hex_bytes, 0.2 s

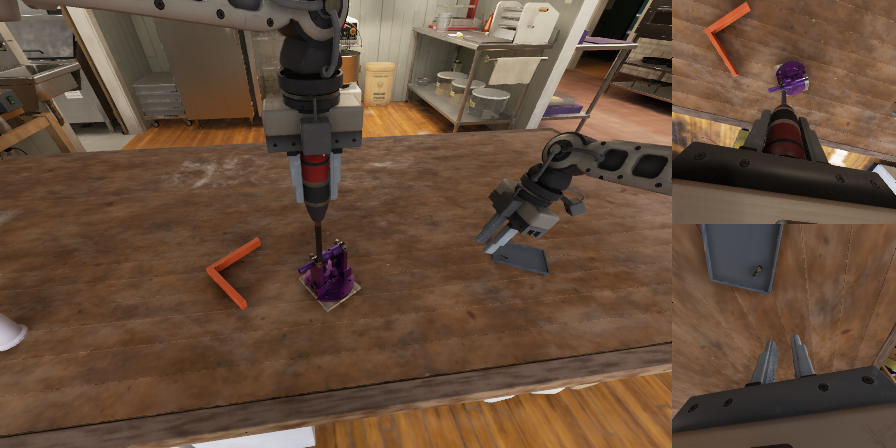R 315 396 406, -32 95 -1, 10 2 -99, 21. L -28 214 325, -1 100 1, 99 0 16, 37. Base. Camera 469, 0 65 76, 100 0 0

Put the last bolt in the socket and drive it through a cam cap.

8EC7B47EE8338F1AD7CFD800800800800800800FFF800800800
